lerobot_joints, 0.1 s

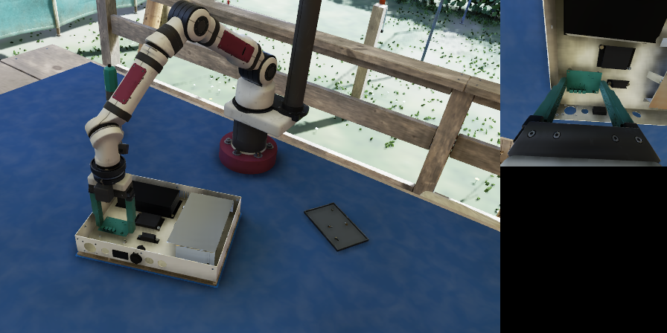R joints 7 50 83 -14 54 -43, 467 -56 42, -1 0 -100, -36 93 1, 65. Camera 969 546 768, -71 -39 -58, -54 84 9
{"j1.pos": 7.1, "j2.pos": 50.5, "j3.pos": 83.4, "j4.pos": -13.5, "j5.pos": 54.4, "j6.pos": -42.9, "grip.pos": 81}

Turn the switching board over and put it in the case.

{"j1.pos": 7.1, "j2.pos": 50.6, "j3.pos": 83.5, "j4.pos": -13.3, "j5.pos": 54.0, "j6.pos": -43.0, "grip.pos": 69}
